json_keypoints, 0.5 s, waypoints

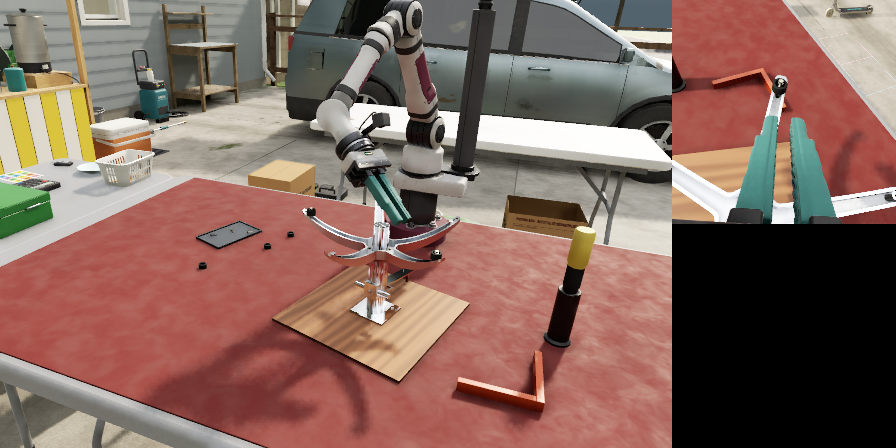R 460 53 239, 44 69 -57, 87 -49 7, 10. Camera 1217 218 557, -86 -32 -40, -36 93 3
{"arm": {"points": [408.1, -29.9, 307.6, 447.3, 60.7, 237.7, 473.6, 45.9, 239.9]}}

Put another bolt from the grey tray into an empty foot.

{"arm": {"points": [380.5, -149.4, 313.7, 391.5, -63.0, 229.7, 419.8, -61.6, 240.4]}}
